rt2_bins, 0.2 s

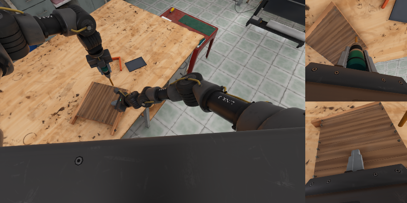R 475 219 47, 25 74 -63, 95 -32 0, 0. L 600 226 208, -1 -1 -100, 34 -94 0, 35. Base. Camera 110 -5 793, 44 -3 -90, -6 -100 0

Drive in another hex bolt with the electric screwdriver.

0 128 128 128 128 128 128 255 129 129 124 128 128 128 209 128 128 128
